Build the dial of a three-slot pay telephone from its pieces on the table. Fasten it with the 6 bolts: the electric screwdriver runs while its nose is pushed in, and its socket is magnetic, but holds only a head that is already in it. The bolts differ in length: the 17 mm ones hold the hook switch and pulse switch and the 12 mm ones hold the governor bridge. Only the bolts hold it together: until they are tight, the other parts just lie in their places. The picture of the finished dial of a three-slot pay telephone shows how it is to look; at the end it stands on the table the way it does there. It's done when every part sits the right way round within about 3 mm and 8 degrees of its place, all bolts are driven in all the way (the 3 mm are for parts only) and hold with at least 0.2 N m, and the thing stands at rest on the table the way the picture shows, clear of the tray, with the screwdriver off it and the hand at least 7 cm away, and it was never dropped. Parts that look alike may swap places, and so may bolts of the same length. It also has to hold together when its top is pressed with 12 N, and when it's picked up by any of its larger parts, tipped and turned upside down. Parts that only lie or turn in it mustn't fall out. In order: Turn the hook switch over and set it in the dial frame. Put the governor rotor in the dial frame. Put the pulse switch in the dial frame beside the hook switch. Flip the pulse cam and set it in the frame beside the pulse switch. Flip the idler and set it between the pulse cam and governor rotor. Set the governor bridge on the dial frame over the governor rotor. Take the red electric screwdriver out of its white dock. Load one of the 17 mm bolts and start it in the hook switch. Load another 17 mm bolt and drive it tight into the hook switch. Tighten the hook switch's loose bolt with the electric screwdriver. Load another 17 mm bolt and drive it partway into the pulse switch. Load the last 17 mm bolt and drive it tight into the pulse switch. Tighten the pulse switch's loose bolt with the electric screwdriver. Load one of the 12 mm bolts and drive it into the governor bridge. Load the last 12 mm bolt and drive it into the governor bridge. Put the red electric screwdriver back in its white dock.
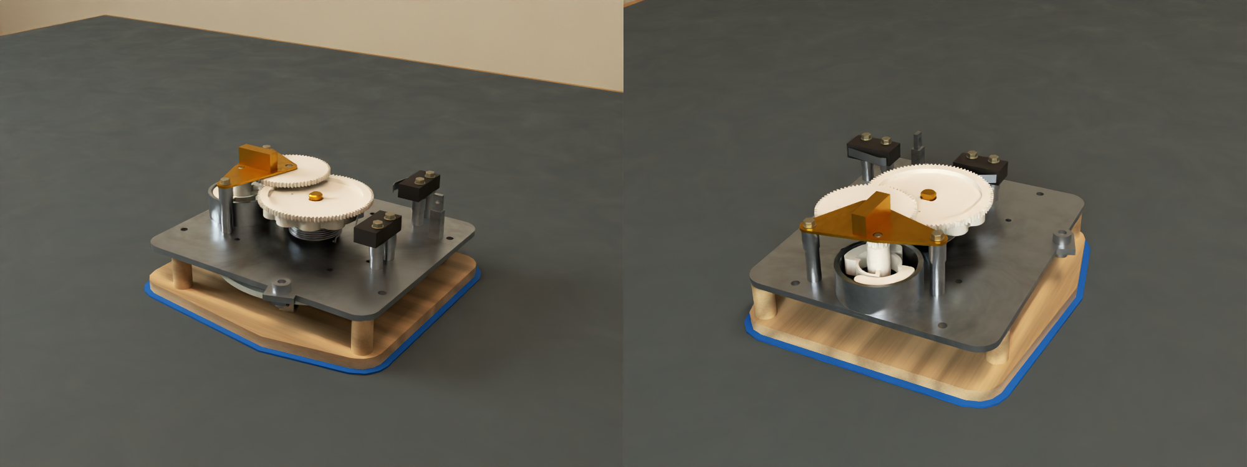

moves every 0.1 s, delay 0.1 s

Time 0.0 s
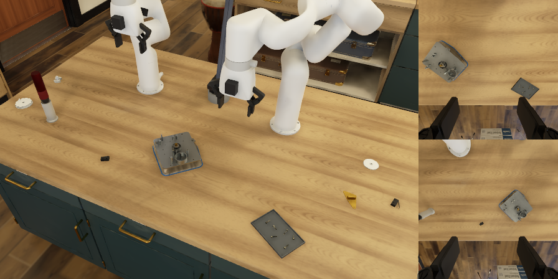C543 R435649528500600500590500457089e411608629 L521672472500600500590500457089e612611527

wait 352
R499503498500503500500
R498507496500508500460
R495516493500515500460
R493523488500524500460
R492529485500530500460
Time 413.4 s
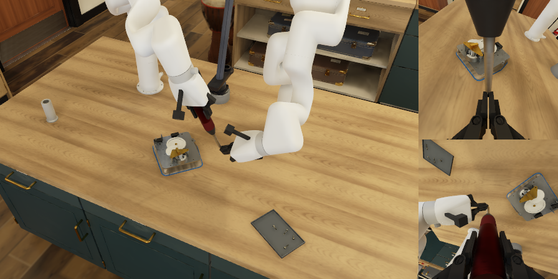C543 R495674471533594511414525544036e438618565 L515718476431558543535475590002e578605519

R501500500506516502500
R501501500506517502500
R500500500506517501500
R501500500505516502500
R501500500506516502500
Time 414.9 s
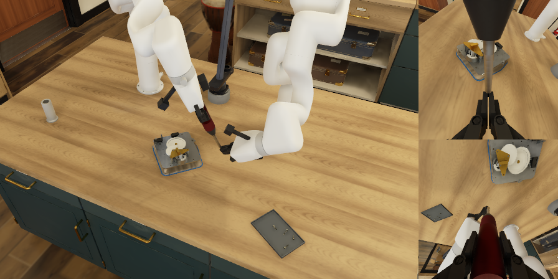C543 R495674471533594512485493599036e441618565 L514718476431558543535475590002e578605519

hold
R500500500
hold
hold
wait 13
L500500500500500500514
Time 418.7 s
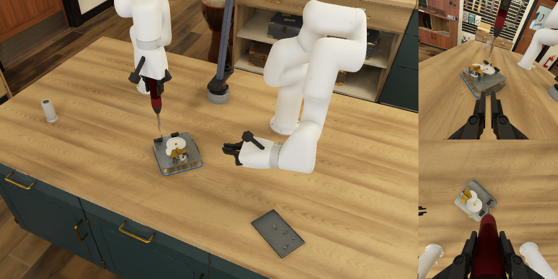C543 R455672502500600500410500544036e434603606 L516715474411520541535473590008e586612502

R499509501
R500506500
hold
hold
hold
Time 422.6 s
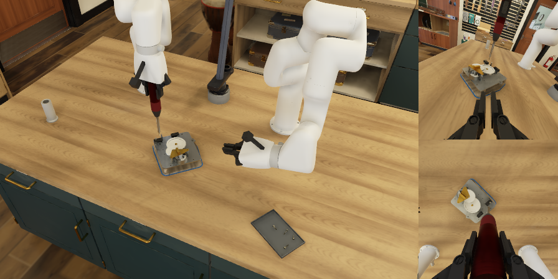C543 R454676502500600500410500543036e434603607 L516715474411520541536473590008e586612502

hold
hold
hold
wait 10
R500499500
R500501499
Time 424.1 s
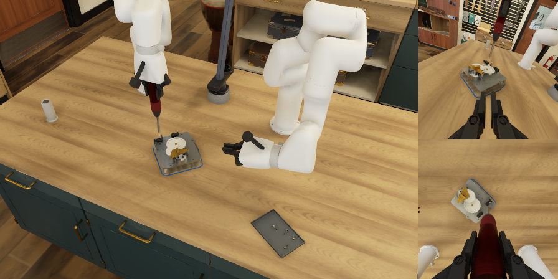C543 R454676502500600500410500543036e434603607 L516715474411520541536473590008e586612502

R500502498
R500502498
R499501498
R499502498
R499502499
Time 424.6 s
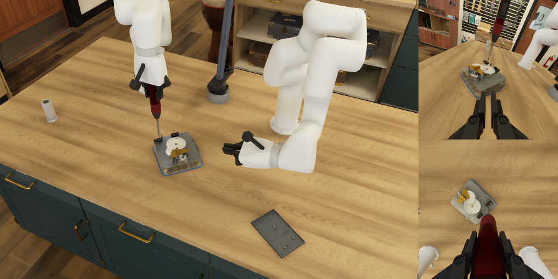C543 R454678502500600500410500543036e434603606 L516715474411520541536473590008e586612502

R500502500
R500501500
R500502500
R500502500
R500502500
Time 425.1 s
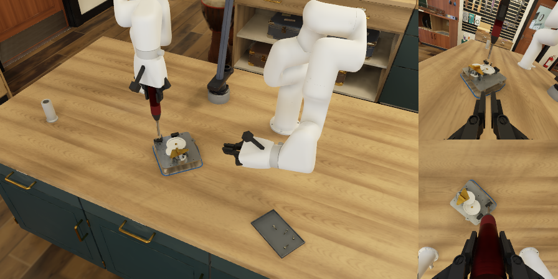C543 R454680501500600500410500543036e434603606 L516715474411520541536473590008e586612502

R500502500
R500502500
R500502500
hold
R501500499
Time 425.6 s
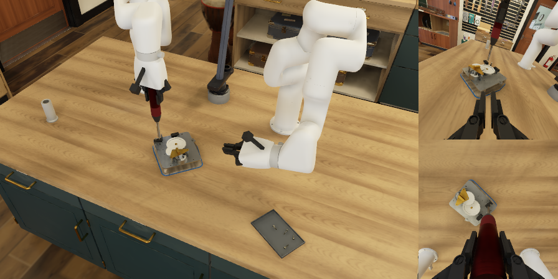C543 R454681501500600500410500543036e434603605 L516715474411520541536473590008e586612502

hold
R501500499
R500500500
R500502500
R500502500
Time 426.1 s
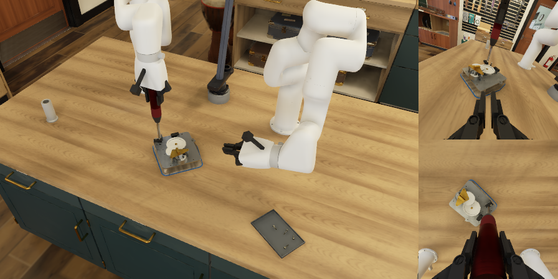C543 R454682501500600500410500543036e434603605 L516715474411520541536473590008e586612502

R500499500
hold
hold
hold
hold
hold
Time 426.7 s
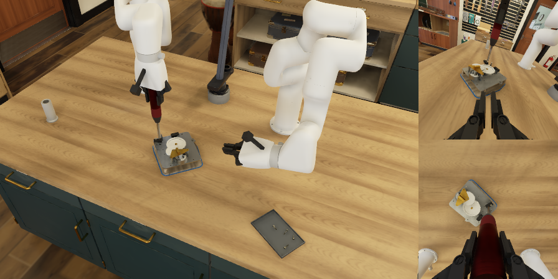C543 R454682501500600500410500543036e434603605 L516715474411520541536473590008e586612502

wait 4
R500499501
R500499502
hold
hold
R501500500
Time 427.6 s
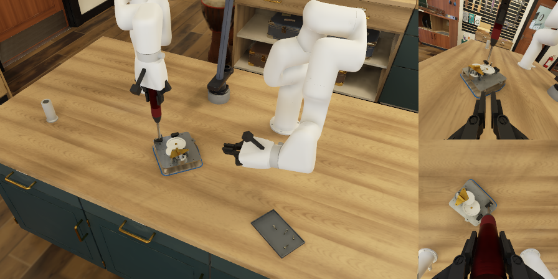C543 R454682501500600500410500543036e434603605 L516715474411520541536473590008e586612502

R501500501
hold
hold
R500500501
hold
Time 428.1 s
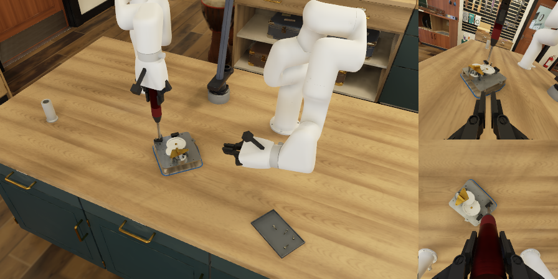C543 R454682502500600499410500543036e434603606 L516715474411520541536473590008e586612502

R499499501
R498499501501500500500
R498500500
R499499498
hold
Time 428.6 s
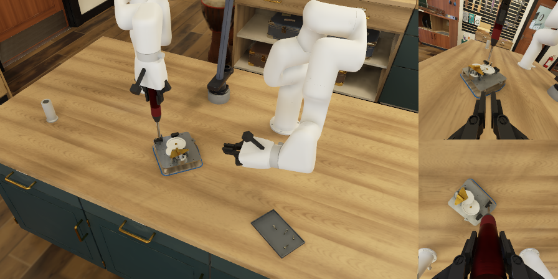C543 R454682502500600500410500543036e434603606 L516715474411520541536473590008e586612502

R500499498
R501499499
R502499499
R502499500
R502499501
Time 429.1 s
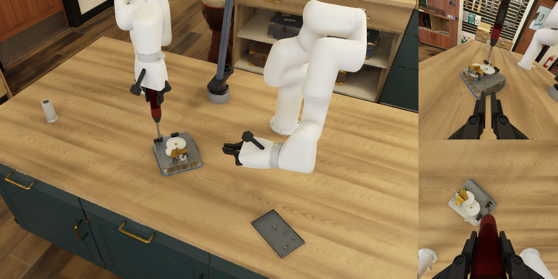C543 R454682501500600500410499543036e434603605 L516715474411520541536473590008e586612502

R501499502
hold
R500500502
R499500502
R499500501
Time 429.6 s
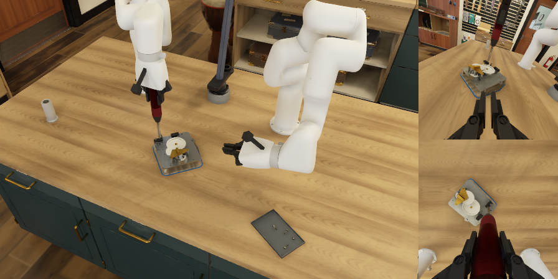C543 R454682502499600499410500543036e434603606 L516715474411520541536473590008e586612502

R499500499
hold
hold
hold
hold
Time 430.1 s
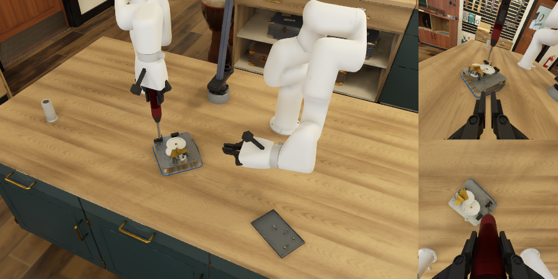C543 R454682502500600500410500543036e434603606 L516715474411520541536473590008e586612502

hold
hold
hold
hold
hold
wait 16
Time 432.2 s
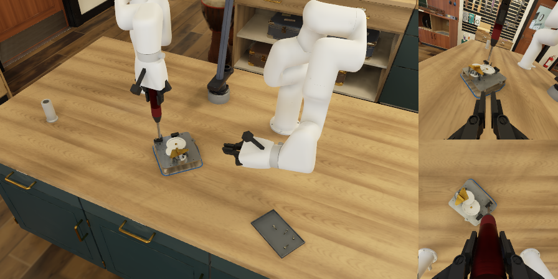C543 R454682502500600500410500543036e434603606 L516715474411520541536473590008e586612502

hold
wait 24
R500501500
R500503500
R500504500
R500504500
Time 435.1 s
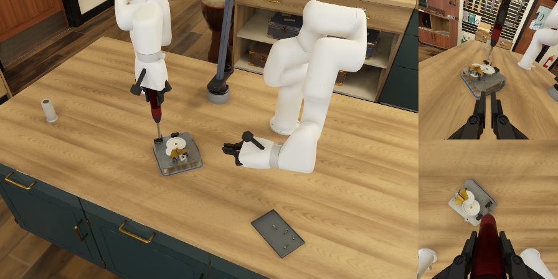C543 R454683502500600500410500543036e434603605 L516715474411520541536473590008e586612502

R500504500
R499505500
R500505501
R500505501
hold
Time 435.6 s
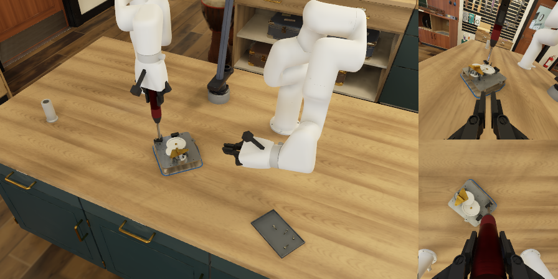C543 R454683502500600500410500543036e434603605 L516715474411520541536473590008e586612502

R500505501
hold
R500506501
hold
hold
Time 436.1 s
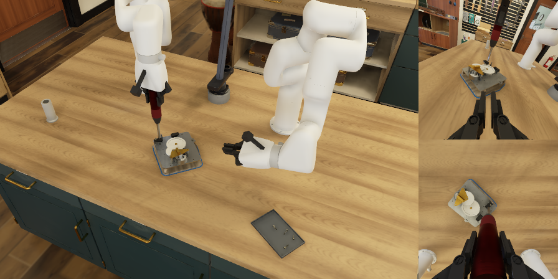C543 R454683501500600500410500543036e434603605 L516715474411520541536473590008e586612502

R500505501
hold
R500506501
hold
hold
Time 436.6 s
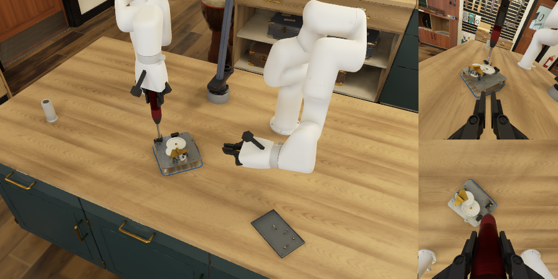C543 R454684501500600500410500543036e434603605 L516715474411520541536473590008e586612502

hold
hold
hold
hold
R500506501
